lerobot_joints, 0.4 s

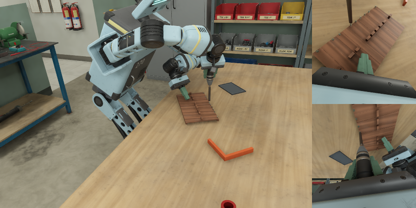R joints 148 21 -124 85 -33 63 100, 522 -51 173, -23 40 -89, -86 -51 -1, 36. L joints 87 15 -90 126 16 -91 73, 400 -58 27, 59 -34 -73, -50 -87 0, 0. Torso joints 347. Base. Camera 847 -1253 674, -42 78 -47, 89 44 -7
{"right_j1.pos": 147.7, "right_j2.pos": 21.2, "right_j3.pos": -124.1, "right_j4.pos": 85.4, "right_j5.pos": -33.1, "right_j6.pos": 62.6, "right_j7.pos": 99.7, "right_grip.pos": 33, "left_j1.pos": 86.7, "left_j2.pos": 15.1, "left_j3.pos": -89.9, "left_j4.pos": 126.3, "left_j5.pos": 15.8, "left_j6.pos": -90.6, "left_j7.pos": 73.0, "left_grip.pos": 0, "t1.pos": 347.4, "forward.pos": 0.0, "left.pos": 0.0, "turn_left.pos": 0.0}

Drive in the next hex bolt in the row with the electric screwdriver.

{"right_j1.pos": 147.0, "right_j2.pos": 21.1, "right_j3.pos": -124.4, "right_j4.pos": 85.5, "right_j5.pos": -33.6, "right_j6.pos": 61.8, "right_j7.pos": 99.6, "right_grip.pos": 0, "left_j1.pos": 86.4, "left_j2.pos": 15.1, "left_j3.pos": -90.2, "left_j4.pos": 125.5, "left_j5.pos": 16.1, "left_j6.pos": -90.1, "left_j7.pos": 72.9, "left_grip.pos": 0, "t1.pos": 347.2, "forward.pos": 0.2, "left.pos": -0.1, "turn_left.pos": 0.0}
